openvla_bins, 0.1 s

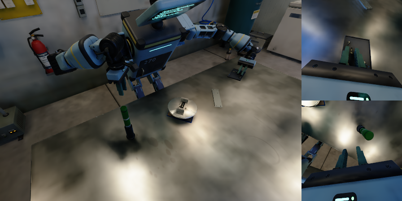R -128 -47 663, 5 74 68, -22 67 -71, 28. L 700 -212 1136, -52 86 0, -73 -44 53, 17. Base. Camera 674, -5 -73 -68

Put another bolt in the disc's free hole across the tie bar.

128 128 128 128 128 128 65 128 129 129 128 128 128 40 128 128 128
